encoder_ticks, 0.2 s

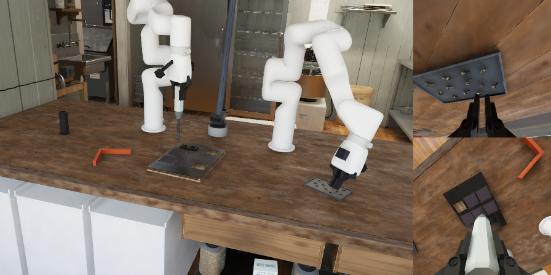R joints 53 -11 -14 117 -3 73 73, 399 -73 292, 0 0 -100, -55 -84 0, 34. L joints -4 18 -34 132 53 44 53, 449 549 47, 27 -30 -91, 74 67 0, 8. Camera 1652 373 604, -91 -24 -35, -27 96 5
2650,1926,1884,3385,2017,2877,2875,34,2003,2253,1662,3551,2654,2546,2651,8

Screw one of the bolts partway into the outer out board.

2650,1926,1884,3383,2017,2879,2875,0,1997,2260,1665,3544,2649,2556,2632,9
